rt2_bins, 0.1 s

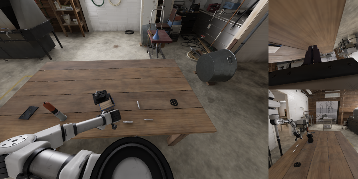R 543 260 804, 15 73 -66, -98 21 1, 4. Base. Camera 249 -4 1470, 67 -3 -75, -5 -100 0

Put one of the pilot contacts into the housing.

0 134 127 141 113 131 137 254 128 128 128
